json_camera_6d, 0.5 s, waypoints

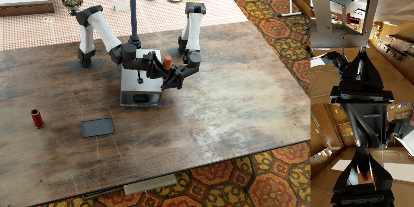R 47 -145 1490, 100 7 6, 1 -77 64, 36. L 40 -79 1571, -86 42 -30, 52 69 -51, 10. Camera 2071, 9 -62 -78
{"right": {"position": [0.047, -0.145, 1.490], "rotation": [-0.092, 0.639, 0.764, 0.011, -0.766, 0.642], "gripper": 0.036}, "left": {"position": [0.040, -0.079, 1.571], "rotation": [0.003, 0.591, 0.807, 0.518, 0.689, -0.507], "gripper": 0.010}}

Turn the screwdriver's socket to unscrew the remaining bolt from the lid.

{"right": {"position": [0.047, -0.145, 1.490], "rotation": [-0.092, 0.638, 0.765, 0.011, -0.767, 0.641], "gripper": 0.026}, "left": {"position": [0.039, -0.080, 1.571], "rotation": [-0.024, 0.564, 0.825, 0.769, 0.538, -0.345], "gripper": 0.000}}
